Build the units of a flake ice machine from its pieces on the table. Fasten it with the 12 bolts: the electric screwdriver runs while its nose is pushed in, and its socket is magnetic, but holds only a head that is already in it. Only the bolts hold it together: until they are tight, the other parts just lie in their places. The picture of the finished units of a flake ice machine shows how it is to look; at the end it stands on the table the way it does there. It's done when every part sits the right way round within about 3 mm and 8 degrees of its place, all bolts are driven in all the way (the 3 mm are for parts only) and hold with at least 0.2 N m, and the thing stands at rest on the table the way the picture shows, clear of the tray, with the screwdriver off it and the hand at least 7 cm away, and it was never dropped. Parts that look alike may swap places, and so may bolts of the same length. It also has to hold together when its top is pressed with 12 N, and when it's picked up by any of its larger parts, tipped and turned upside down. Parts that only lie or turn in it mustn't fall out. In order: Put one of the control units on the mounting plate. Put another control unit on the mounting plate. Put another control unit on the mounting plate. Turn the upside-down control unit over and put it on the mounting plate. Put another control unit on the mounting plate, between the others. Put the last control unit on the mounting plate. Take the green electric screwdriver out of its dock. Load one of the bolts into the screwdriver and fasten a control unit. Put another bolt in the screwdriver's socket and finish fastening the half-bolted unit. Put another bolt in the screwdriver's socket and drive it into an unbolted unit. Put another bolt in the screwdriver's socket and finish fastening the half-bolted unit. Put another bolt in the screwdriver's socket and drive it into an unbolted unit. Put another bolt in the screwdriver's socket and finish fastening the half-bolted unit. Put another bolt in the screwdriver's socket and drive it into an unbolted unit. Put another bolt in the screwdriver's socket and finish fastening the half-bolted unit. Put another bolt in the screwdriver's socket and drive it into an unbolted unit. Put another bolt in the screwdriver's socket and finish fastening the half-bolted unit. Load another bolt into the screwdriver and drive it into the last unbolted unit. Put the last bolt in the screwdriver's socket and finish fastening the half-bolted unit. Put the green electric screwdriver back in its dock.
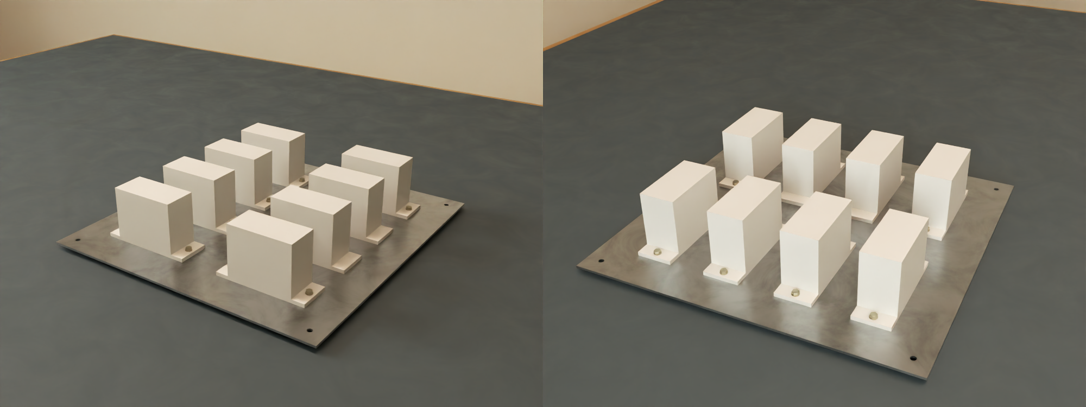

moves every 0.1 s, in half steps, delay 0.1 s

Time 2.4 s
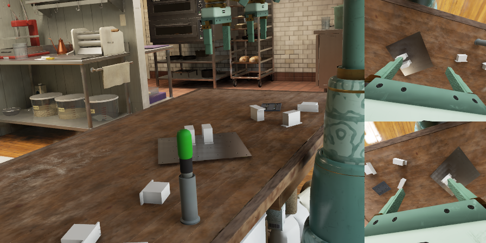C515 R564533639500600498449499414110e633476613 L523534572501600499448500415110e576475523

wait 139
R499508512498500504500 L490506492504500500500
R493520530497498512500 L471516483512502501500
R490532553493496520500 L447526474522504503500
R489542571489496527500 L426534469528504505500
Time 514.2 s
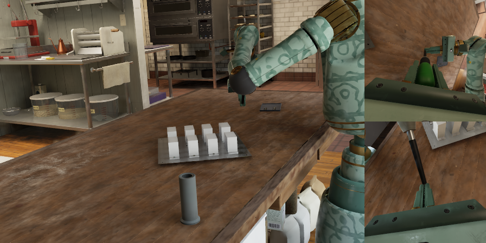C515 R557606694497571429400498503001e628551722 L556572670500580560536444575033e542557573

L500498498
L500500498
hold
hold
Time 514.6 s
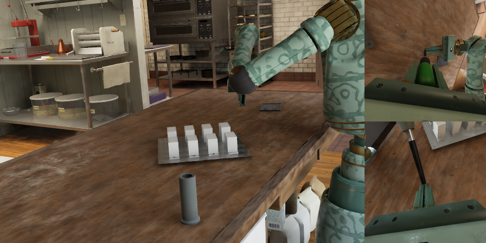C515 R557605694497571429400498503001e628551722 L556571670500580560536444575034e542557573

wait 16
L502500500
L502498498
L502496496
L502494496
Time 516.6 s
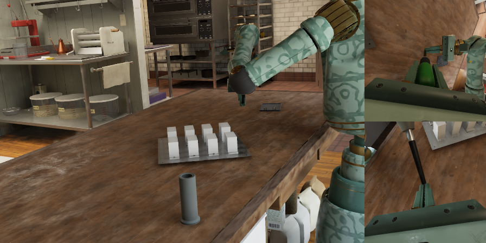C515 R557605693497570429400498502002e628551722 L556571670500580560536444575034e542557572

hold
hold
L502498500
L502498500
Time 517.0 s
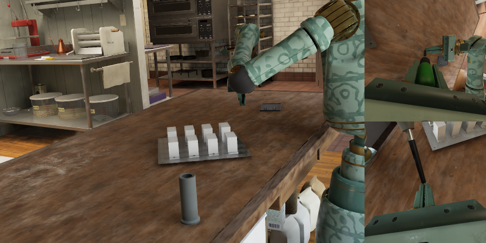C515 R557605693497570429400498502002e628551722 L556571669499581559536445575034e542556573

L502500500
L500500502
L500502502
L502498498
L502496498
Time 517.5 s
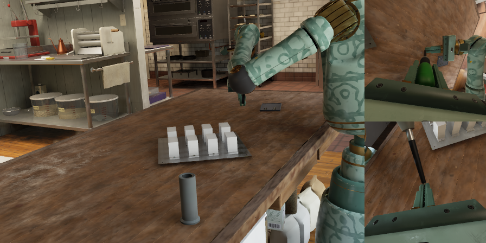C515 R557605694497571429400498502002e628551722 L556571670500580559536445575034e542556573

hold
R502498500
hold
hold
L500498500
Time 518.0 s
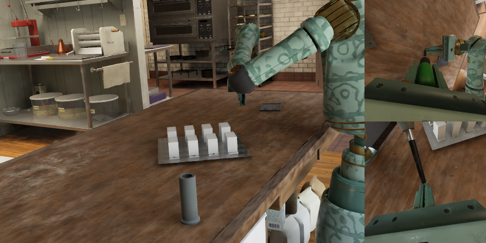C515 R557605694497570429400498502002e628551722 L556571670499580559536445575034e542556573

R500498500 L500502502
L500506506
L500508508
L500508508
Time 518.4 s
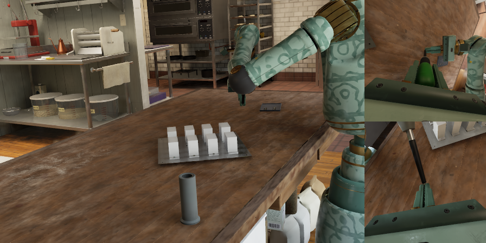C515 R557605694497571429400498502002e628551722 L556572670500580559536445575034e542556573

L502506506
L504506504
L504506502
L502506500
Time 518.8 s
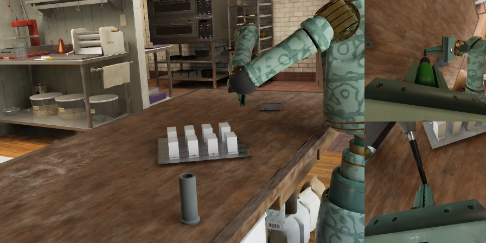C515 R557605694497571429400498503001e628551722 L556572671500580560536444575034e542557574

L498504498
L500496496
L500494496
L500492498
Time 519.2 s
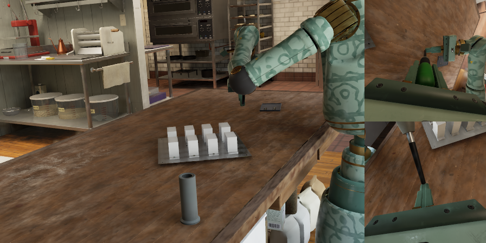C515 R557605694497571429400498503000e628551722 L556572670500581559536445575034e542557573

R502498496
hold
R500500500500500500500 L502498500500500500500
hold
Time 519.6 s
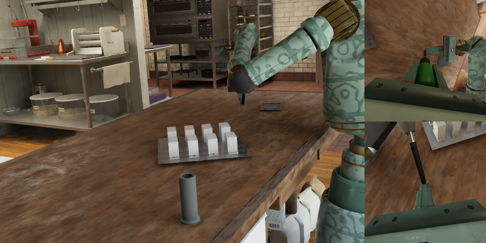C515 R557605694497570429400498502000e628551722 L556572670500581559536445576034e542556573

hold
R502498500
hold
hold
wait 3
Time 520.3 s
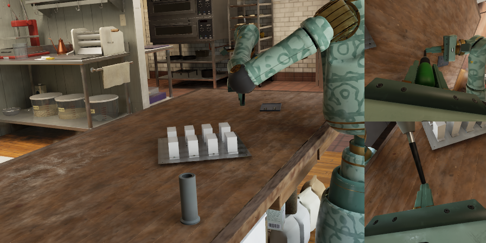C515 R557605694497570429400498502000e628550722 L556572670500581559536445576034e542556573

hold
hold
hold
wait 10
R502498498500500500514
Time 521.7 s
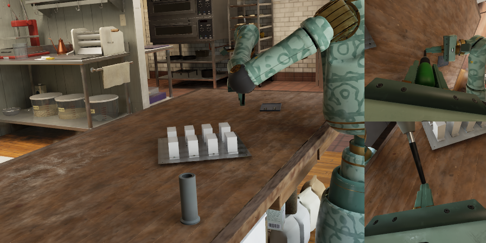C515 R557605694497570429400498502000e628550722 L556572670500581559536445576034e542556573

L500498498
hold
R500500500
hold
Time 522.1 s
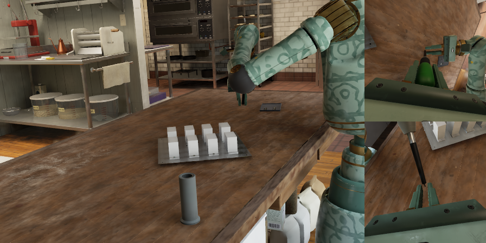C515 R557605694497570429400498502014e628551722 L556572670500581559536445576034e542556573

L500496498
hold
L502494496
R502496502 L502492496
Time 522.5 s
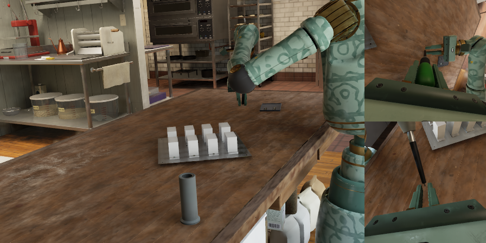C515 R557605694497570429400498502014e628551722 L555572670500581559536445576034e542556573

R505484514 L501476486
R507472530 L501458470
R520474541506490500500 L498438448496496500500
R532484547512480501500 L493428430488490499500
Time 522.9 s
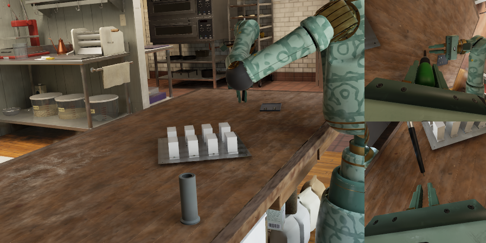C515 R559601700499571430400498500014e628548724 L555564664499582558535446577034e538550569

R538492544516472501500 L486428417482486499500
R538496540516468501496 L482438407480484499500
R536498536518466503500 L481450401478484497500
R536502532518464503500 L483460393478484497500
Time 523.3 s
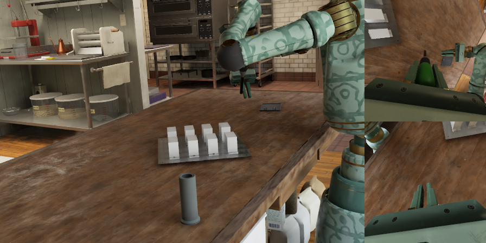C515 R565600708510578439402497481010e629545726 L552552647495588547527456585034e533536561

R536504532518466505500 L481470387478484497500
R536506534516466507500 L476478383478484495500e512454411
R534508534516466507500 L472488383478484495500
R532510533516466507500 L469498385478486495500
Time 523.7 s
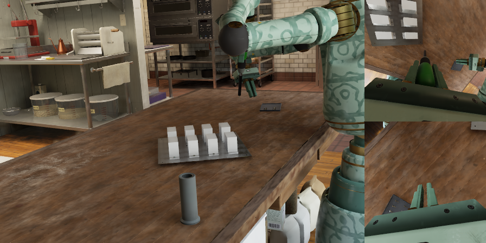C515 R573601716521587455412497453010e632543729 L547547620493595530514471595034e534521539

R530508533516466509500 L467504387478486495500
R534508532514466509500 L469512391478486493500
R534508534515466511500 L471524393478484493500
R534510534513468511500 L471540397478486493500
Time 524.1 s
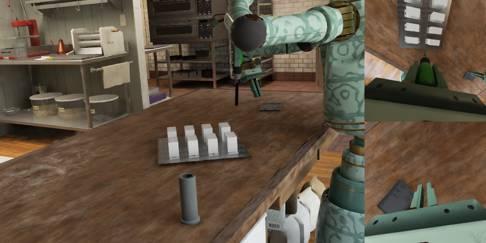C515 R579603723524592469424498435010e637543732 L540549600495599516505484599034e540518525

R532510533513468511500 L474560407478486493500
R531510531513466513500 L476580423478488493500
R531514529511466514500 L484588451486492495500
R531516529509466516500 L491588476494496498500
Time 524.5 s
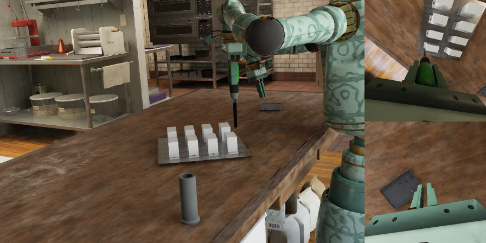C515 R586606730520597485445498416010e648546736 L535566582499600500495500600034e550522512

R531518529509468516500 L496572494
R531518527507468516500 L496552504
R527518525507466516500 L498528506
R525520525507466518500
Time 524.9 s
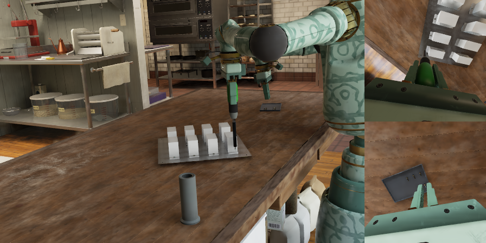C515 R591609735512599494465498406010e657548737 L534578582499600499494501600034e550525512

R521520521505470516500
R519520517503476514500
R515522511500484510500
R510524508500490506500
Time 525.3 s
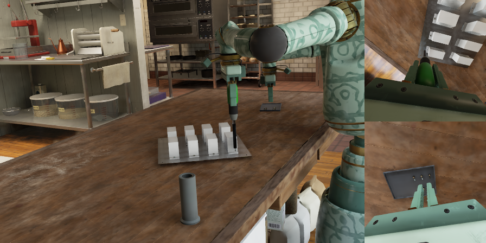C515 R595613739502600498485498401010e667550738 L534578582499600499494501600034e550525512

R506516504
hold
hold
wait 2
R500500500
